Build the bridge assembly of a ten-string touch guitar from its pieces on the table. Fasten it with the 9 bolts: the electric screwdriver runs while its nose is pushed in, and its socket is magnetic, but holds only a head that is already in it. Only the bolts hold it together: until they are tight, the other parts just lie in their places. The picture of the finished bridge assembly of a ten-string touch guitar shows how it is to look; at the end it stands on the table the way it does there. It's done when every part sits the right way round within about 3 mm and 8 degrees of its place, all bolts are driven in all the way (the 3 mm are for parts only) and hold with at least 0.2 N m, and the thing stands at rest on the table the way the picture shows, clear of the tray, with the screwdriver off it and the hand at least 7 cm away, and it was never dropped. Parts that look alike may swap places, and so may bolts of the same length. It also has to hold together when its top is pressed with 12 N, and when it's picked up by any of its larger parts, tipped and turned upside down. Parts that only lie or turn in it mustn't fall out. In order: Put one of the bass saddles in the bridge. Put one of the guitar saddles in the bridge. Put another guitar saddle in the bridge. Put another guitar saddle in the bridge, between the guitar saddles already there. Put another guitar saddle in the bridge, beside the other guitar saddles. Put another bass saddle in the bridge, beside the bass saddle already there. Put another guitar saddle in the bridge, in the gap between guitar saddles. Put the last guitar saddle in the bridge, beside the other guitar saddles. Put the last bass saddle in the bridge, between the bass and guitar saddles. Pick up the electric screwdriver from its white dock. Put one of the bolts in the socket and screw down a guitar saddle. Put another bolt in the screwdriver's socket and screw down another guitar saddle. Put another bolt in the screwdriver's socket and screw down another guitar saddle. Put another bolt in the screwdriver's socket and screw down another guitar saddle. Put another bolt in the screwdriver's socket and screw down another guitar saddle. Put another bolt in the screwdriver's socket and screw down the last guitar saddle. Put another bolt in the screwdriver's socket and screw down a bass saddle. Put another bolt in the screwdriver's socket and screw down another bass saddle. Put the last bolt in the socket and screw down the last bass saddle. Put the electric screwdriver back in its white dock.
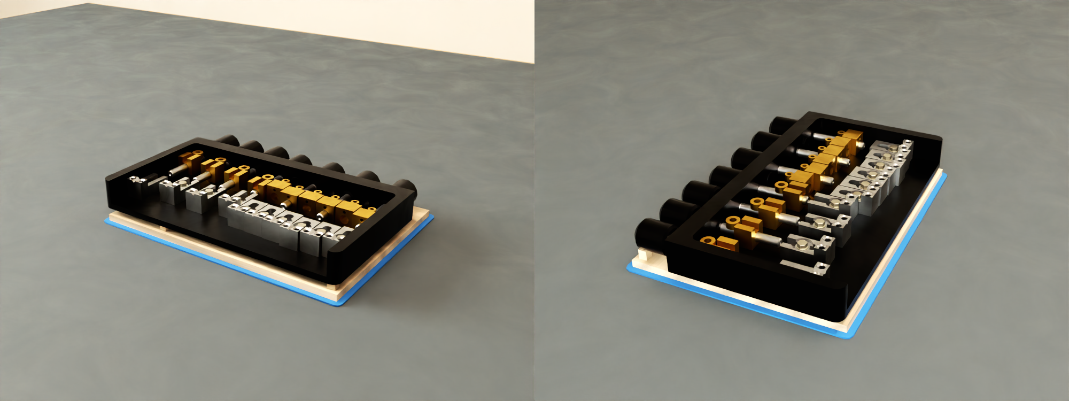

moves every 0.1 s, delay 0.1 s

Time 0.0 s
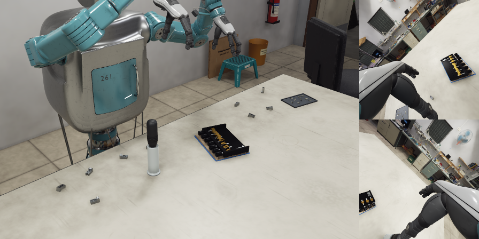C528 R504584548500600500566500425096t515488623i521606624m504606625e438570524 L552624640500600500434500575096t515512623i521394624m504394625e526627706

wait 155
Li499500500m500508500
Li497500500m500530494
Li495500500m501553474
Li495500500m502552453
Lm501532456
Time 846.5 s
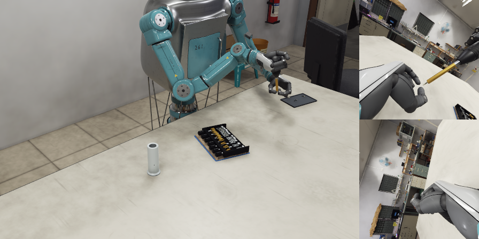C528 R613622610595472486499542409000t536563603i519534572m506533571e510665634 L610672634453530417413499549002t518466606i519440608m506457574e599668757

hold
hold
hold
hold
hold
Rm500511486
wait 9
Ri502510484
hold
hold
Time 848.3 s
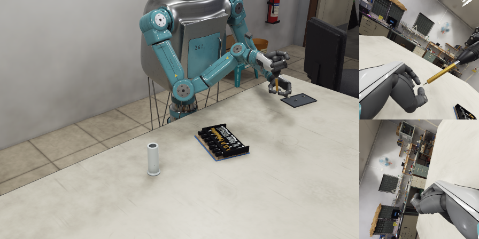C528 R613622610595472486499542409000t536563603i519534572m505533571e510665634 L610672634453530417413499549002t518466606i519440608m506457574e599668757

hold
hold
hold
hold
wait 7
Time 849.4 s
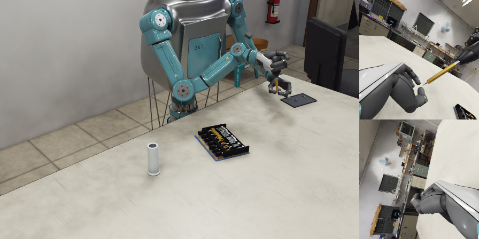C528 R613622610595472486499542409000t536563603i519534572m505533571e510665634 L610672634453530417413499549002t518466606i519440608m506457574e599668757

hold
hold
hold
hold
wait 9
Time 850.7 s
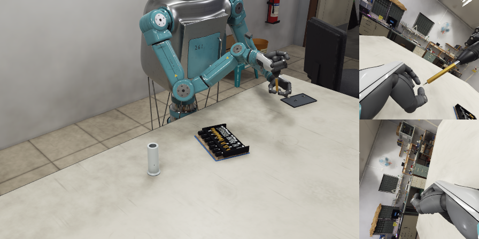C528 R613622610595472486499542409000t536563603i519534572m505533571e510665634 L610672634453530417413499549002t518466606i519440608m506457574e599668757

hold
hold
Rm501511486
hold
hold
hold
hold
hold
Ri503510485m500511486
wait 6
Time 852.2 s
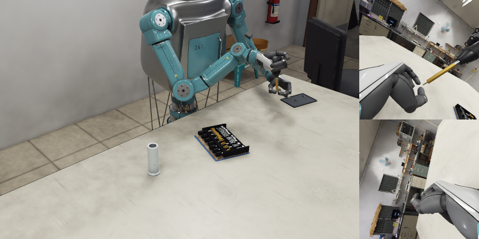C528 R613622610595472486499542409000t536563603i520534572m506534571e510665634 L610672634453530417413499549002t518466606i519440608m506457574e599668757

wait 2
Ri502510484
R500498500 L500502501
R499497499e500498495 L502506503501500500500
R490495492498501502500 L507508513504496498500
R479493484495503504500 L514507524508491496500e486500517
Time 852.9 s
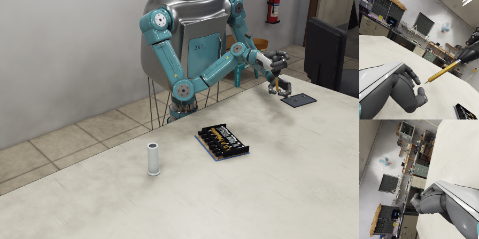C528 R613621610595472486499542409000t536563603i520534572m506534571e510665634 L610674634453530417413498549002t518466606i519440608m506457574e599668757

R468492477493505506500 L520504534512486494500
R462494474491506507500e472501478 L524502538515483493500
R461498472491506508500 L526501540517482494500
R463500472491506508500 L528500539518481495500e489500509
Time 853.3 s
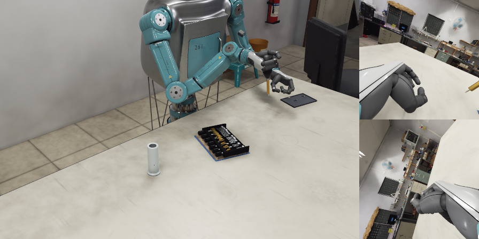C528 R600619601596478482490532406000t536563603i520534572m506533571e501665626 L619676648471547416405499532002t518466606i519440608m506457574e591668765

R464506472490506507500e464505494 L529501540518481496500
R463513473490506507500 L528501540518481497500
R464520474491506508500 L527503538519481498500
R467525476491506507500 L527505537519481500500
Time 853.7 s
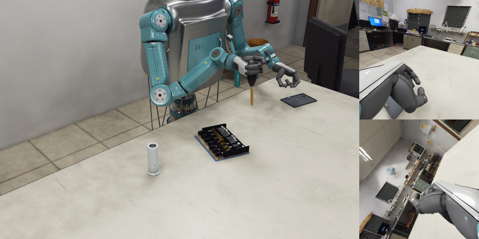C528 R584622589596485477479517404000t536563603i520534572m506534571e486667622 L632678665496568427400500505002t518466606i519440608m506457574e588668768

R472532480491506506500e462505513 L528508536519482501500e510501491
R476536484491506506500e471512530 L529510536519482502500
R483534489493505505500m500511486e483514535 L529513536518481503500
R490527494496503503500e493511531 L528516536518481504500
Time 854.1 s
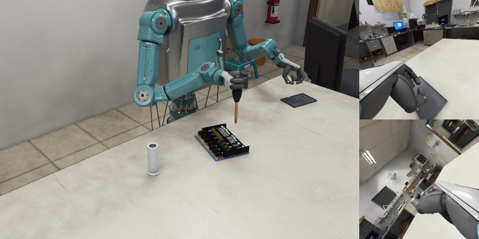C528 R573633581595490471471503404000t536563603i520534572m506533571e469669628 L642681680510583446402501482002t518466606i519440608m506457574e591668765

R496516498 L527522534518481506500
R499507500500501501500 L526527532517481507500
R500503500 L520526524514485507500
L514520516511489505500
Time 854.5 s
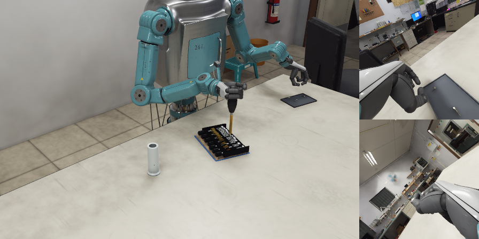C528 R569643579594492468468497405000t536563603i520534572m505533571e467672636 L656691697515596476412502453002t518466606i519440608m506457574e596668759

L507512508507493503500e508499493
hold
hold
hold
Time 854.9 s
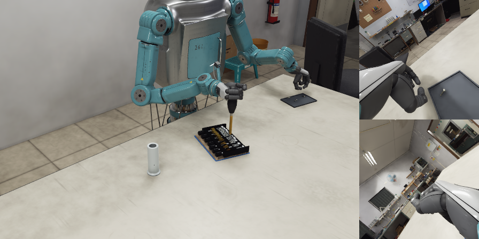C528 R569643579594492468467497405000t536563603i520534572m505533571e467672637 L659696702512599487417503444002t518466606i519440608m506457574e599668756

R500500500
hold
hold
L500500501
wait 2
R501500501
R501501501e503503508
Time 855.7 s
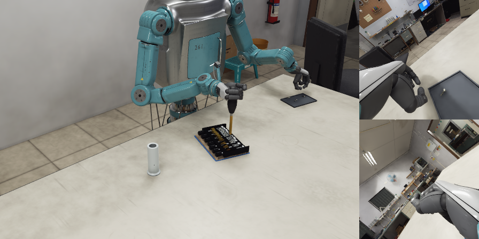C528 R569643579594492468468497405000t536563603i520534572m505533571e467672637 L659696702512599487417503444002t518466606i519440608m506457574e599668756

R501502500
R501503500e504503511
R501502500
R500501500500500500500i502510484
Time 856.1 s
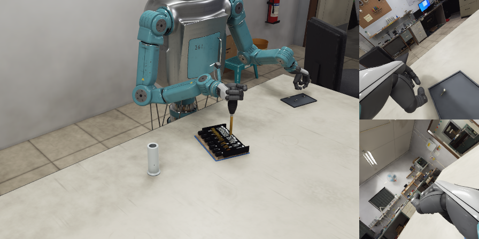C528 R569644579594492468468497405000t536563603i520534572m505533571e469674640 L659696702512599487417503444002t518466606i519440608m506457574e599668756

hold
hold
hold
hold
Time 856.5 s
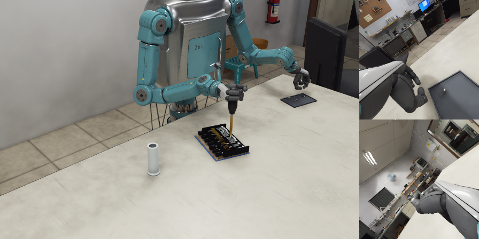C528 R569644579594492468468497405000t536563603i520534572m505533571e469674641 L659696702512599487417503444002t518466606i519440608m506457574e599668756

hold
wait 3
R499499500
R499498500
R499497500
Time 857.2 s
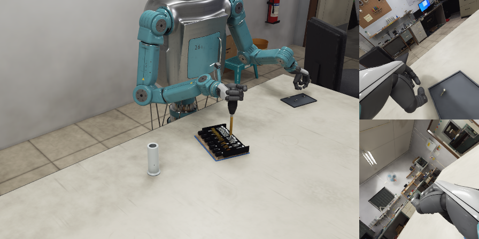C528 R569644579594492468468497405000t536563603i520534572m505533571e469674641 L659696702512599487417503444002t518466606i519440608m506457574e599668756

hold
R500500501
R500503500
hold
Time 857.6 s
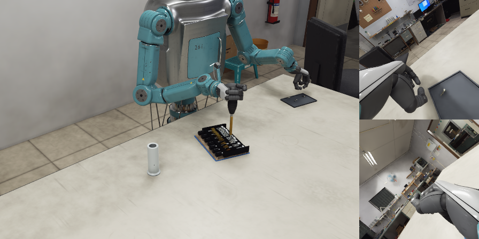C528 R569644579594491468468497405000t536563603i519534572m505533571e469674641 L659696702512599487417503444002t518466606i519440608m506457574e599668756

hold
hold
hold
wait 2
R500501500
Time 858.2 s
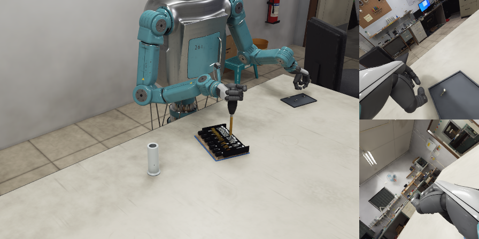C528 R569644579594492468468497405000t536563603i520534572m506533571e469674641 L659696702512599487417503444002t518466606i519440608m506457574e599668756

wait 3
R500499500
R500497500
R500497499
hold
R500501499
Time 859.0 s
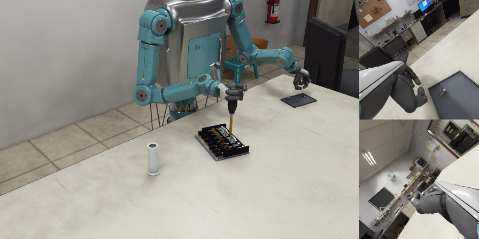C528 R569644579594492468468497405000t536563603i519534572m505533571e469674641 L659696702512599487417503444002t518466606i519440608m506457574e599668756

R501503500
hold
R500501500
hold
